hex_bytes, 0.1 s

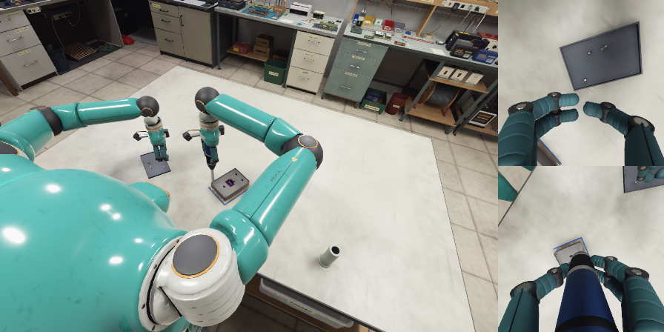R -88 582 552, -1 100 3, -38 -4 92, 27, tips 0 -23 145, 12 21 145, -12 21 146. L -296 692 646, 5 100 -3, -20 4 98, 5, tips 0 12 130, 12 -11 131, -12 -10 131. Base. Camera 1530, 6 74 66, 100 -8 0

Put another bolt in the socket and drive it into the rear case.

800800800800800800E7680080080080080080080080080080F8078587ED81E887F5F800800800800800800800800800800800800
